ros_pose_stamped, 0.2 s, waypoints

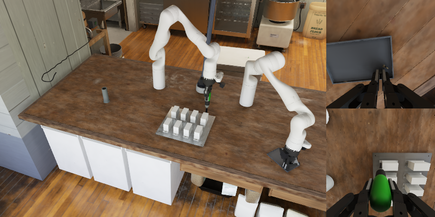R 326 107 193, 0 1 -100, 100 -2 0, 34. L 574 608 28, 0 0 -100, 72 69 0, 6. Camera 1689 368 1190, -72 -30 -62, -36 93 -3
right_pose: {position: {x: 0.3264, y: 0.1067, z: 0.1934}, orientation: {x: -0.714, y: -0.700, z: -0.002, w: 0.003}}
right_gripper: {position: 0.0343}
left_pose: {position: {x: 0.5741, y: 0.6075, z: 0.0281}, orientation: {x: 0.394, y: 0.919, z: 0.001, w: 0.001}}
left_gripper: {position: 0.0056}

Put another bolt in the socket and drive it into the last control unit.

right_pose: {position: {x: 0.3265, y: 0.1062, z: 0.1874}, orientation: {x: -0.715, y: -0.700, z: -0.003, w: 0.004}}
right_gripper: {position: 0.0245}
left_pose: {position: {x: 0.5732, y: 0.6064, z: 0.0296}, orientation: {x: 0.395, y: 0.919, z: -0.001, w: 0.000}}
left_gripper: {position: 0.0014}
